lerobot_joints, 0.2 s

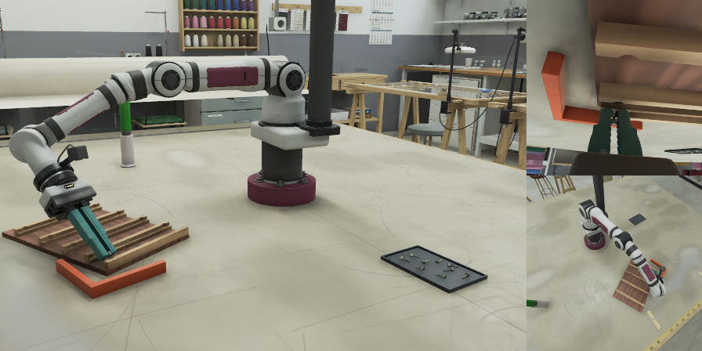R joints -8 82 36 11 104 22, 465 233 33, -37 64 -67, -86 -51 0, 6. Camera 574 1058 379, -43 -87 -26, -90 44 0
{"j1.pos": -8.0, "j2.pos": 82.1, "j3.pos": 36.1, "j4.pos": 10.6, "j5.pos": 104.3, "j6.pos": 22.3, "grip.pos": 8}

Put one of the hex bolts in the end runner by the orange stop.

{"j1.pos": -7.9, "j2.pos": 81.3, "j3.pos": 37.5, "j4.pos": 10.9, "j5.pos": 103.6, "j6.pos": 22.2, "grip.pos": 0}
